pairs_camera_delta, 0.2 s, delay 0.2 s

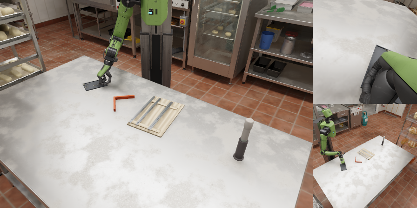R -337 -130 1604, 24 87 43, -88 39 -28, 0, tips 18 45 104, 19 55 108, 7 45 63, -10 43 56. Base. Camera 845, 0 -81 -59

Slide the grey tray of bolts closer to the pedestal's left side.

position x=+2 y=+0 z=+0 rotation rx=+0.2 ry=+0.1 rz=-0.2 thumb thumb_x=+2 thumb_y=+11 thumb_z=-8 index index_x=+4 index_y=-18 index_z=-12 middle middle_x=+0 middle_y=+0 middle_z=+0 ring ring_x=+0 ring_y=+0 ring_z=+0 | base forward=+0 left=+0 turn_left=+0.0
